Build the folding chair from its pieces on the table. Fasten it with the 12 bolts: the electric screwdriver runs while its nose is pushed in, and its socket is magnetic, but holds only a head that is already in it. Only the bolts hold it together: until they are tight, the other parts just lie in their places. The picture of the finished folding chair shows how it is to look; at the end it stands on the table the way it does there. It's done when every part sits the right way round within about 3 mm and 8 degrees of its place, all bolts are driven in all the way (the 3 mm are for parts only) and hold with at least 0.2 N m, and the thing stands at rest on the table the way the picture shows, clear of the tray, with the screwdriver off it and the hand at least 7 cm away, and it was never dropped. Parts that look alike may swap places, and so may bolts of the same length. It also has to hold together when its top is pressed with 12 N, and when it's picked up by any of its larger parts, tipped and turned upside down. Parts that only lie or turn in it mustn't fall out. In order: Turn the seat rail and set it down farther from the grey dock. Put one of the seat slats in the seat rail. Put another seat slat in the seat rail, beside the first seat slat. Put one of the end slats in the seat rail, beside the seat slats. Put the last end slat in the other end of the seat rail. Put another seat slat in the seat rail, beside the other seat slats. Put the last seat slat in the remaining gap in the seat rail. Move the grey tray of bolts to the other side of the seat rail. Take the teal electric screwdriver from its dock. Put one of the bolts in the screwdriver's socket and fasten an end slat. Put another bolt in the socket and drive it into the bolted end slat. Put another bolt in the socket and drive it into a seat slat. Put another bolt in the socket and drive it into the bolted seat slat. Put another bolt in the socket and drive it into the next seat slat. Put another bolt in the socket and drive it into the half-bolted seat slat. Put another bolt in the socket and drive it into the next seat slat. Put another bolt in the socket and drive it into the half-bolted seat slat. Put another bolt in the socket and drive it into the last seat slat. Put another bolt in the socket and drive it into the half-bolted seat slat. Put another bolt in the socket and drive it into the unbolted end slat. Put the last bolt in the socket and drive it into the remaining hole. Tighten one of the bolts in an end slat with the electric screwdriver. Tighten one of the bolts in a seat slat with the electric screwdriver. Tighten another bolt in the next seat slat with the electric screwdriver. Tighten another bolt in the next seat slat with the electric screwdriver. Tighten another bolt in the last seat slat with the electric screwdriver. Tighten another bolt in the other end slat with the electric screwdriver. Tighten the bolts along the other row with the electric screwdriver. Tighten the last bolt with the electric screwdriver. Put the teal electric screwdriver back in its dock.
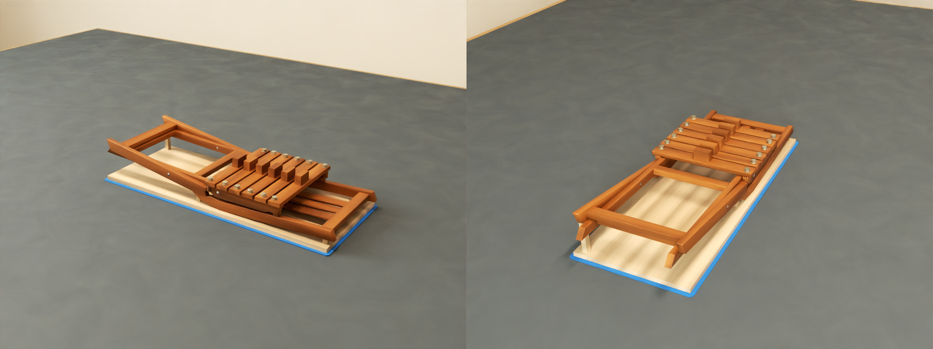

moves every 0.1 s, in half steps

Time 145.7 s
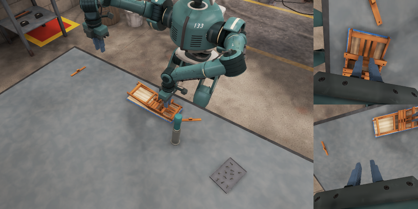C550 R434655467501600500582500443024e430624538 L515726441500600500442500419017e573632413

L500504500
hold
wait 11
L500500500500500500514
L500500500500500500509
R500500500500500502504
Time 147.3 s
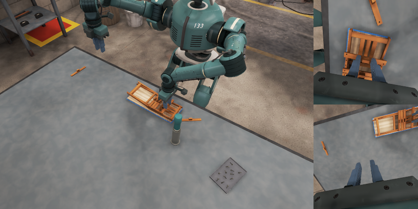C550 R434655467501600500582500443024e430624538 L515727441500600500442500419025e573632413

R495504503500502502500 L500496500
R490512510500508500500 L502490500
R478524521500516498500 L504480499500502500500
R469536529500524500500 L511470494500508500500
R457548539500532500500 L523464486500520500500
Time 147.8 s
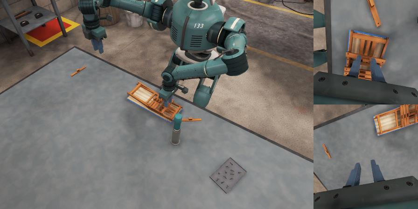C550 R430659471500600500576500435028e429626543 L516723440500600500440500420026e575630413

R449558548500540500500 L538462478500534500505
R442564553500544500500 L556468469500548500500
R440564555502546500500 L572478460500558500500e587488493
R440564555502546500500 L581494453500564498497
R440562555500546500500 L579508453500568498500
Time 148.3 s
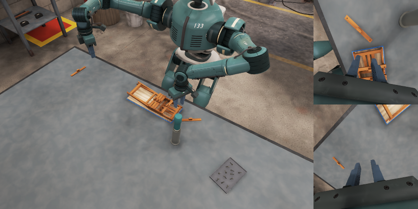C550 R415675484500600501546501411028e426635556 L531716432500600501412500453028e595627411

R440564555500546500500e501524551 L572524458500562498500e584532494
R442564555500546500500 L561536464500552500500e572546496
R444564553500544500500 L545544473500538500500e551548497
R442566553500544500500 L531544483498526500500e533546498
R440564553500544502500 L516536491498514500500
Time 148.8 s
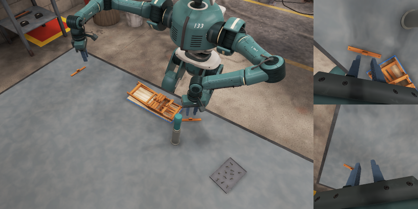C550 R400692498501600500506500400028e427642568 L545725424500600501400500493028e612638410

R440564555500546502500 L507526497
R440564553500546500500 L502514500500502500500
R440564553500544500500
R440564553500544500500
R440564555500546502500
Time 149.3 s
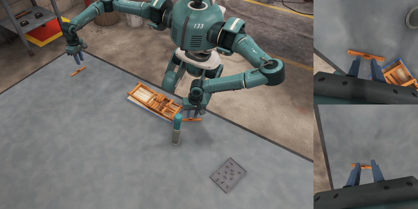C550 R384709512501600500465501406028e428647572 L547729424500600501400500496028e612640410

R444564551500542502500
R451564546500536502500
R462560534500528500500
R474552522500520500500
R484538511500512500500e496502485
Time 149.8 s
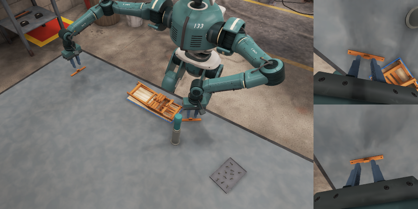C550 R373725523501600500439501421028e427651570 L547729424500600501400500496028e612640410

R493526507 Le500506500
R498514502500502502500
hold
hold
R500500498
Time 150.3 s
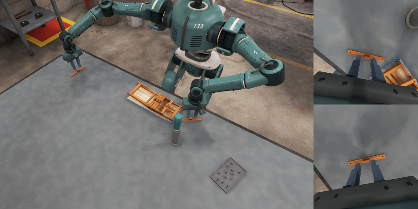C550 R372729524500600500437500422028e427652570 L547729424500600501400500496028e613641410

hold
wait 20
L498502500
L498506500
L498512502
L498518502
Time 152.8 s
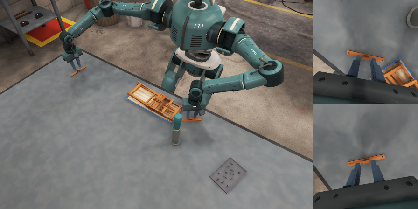C550 R372729523500600500437500422028e427652569 L546730424500600501400500496028e612641410

L498520502
L498522502
L500518500
L500514500
L500508500
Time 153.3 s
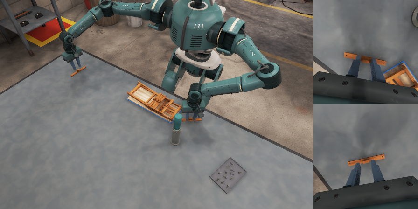C550 R372729523500600500437500422028e427652569 L546735424500600501400500496028e610644409

hold
hold
L500500500500500500484
hold
hold
hold
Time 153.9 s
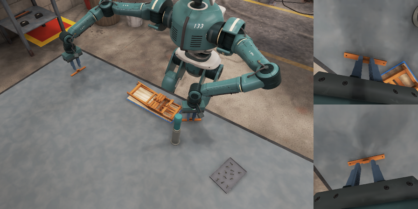C550 R372729523500600500437500422028e427652569 L546735424500600501400500496017e610644409

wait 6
L500496500
L500492500
L498480502
L495468503500496500500
L487454506500490500500
